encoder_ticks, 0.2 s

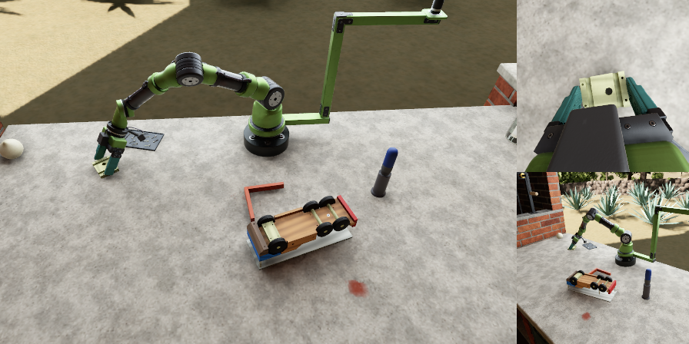R joints 59 54 -39 92 77 47 -105, 102 -573 780, 32 -47 -82, -84 -55 -1, 83. Camera 1060 -115 1685, -70 6 -71, 7 100 1
2720,2658,1603,3093,2929,2586,853,83

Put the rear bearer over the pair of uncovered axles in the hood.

2719,2655,1602,3093,2925,2588,856,73
